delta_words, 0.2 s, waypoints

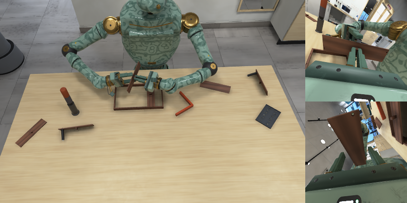R -135 1023 898, 98 -17 3, 16 95 26, 70. L -109 1021 892, -93 7 36, 33 -30 90, 7. Base. Camera 1190, -1 82 58, 100 1 0

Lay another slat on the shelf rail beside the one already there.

R left 17 down 3 near 1 ccw 1 tipleft 1 L down 3 near 1 tipnear 1 tipright 2 close 7
